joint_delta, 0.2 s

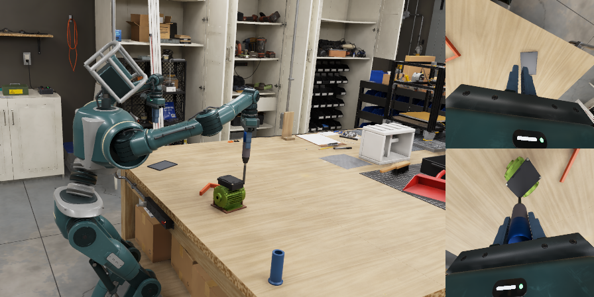R joints 112 29 -98 61 -74 102 -129, 568 -226 298, 0 0 -100, 34 94 0, 35. L joints 107 72 -79 112 -74 113 -126, 368 343 288, 0 0 -100, -18 98 1, 8. Torso joints 320. Base. Camera -415 -1737 795, 48 83 -28, 87 -48 6

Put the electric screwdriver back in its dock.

R513493505483503518494465 L501501501502501500500501 B500500500
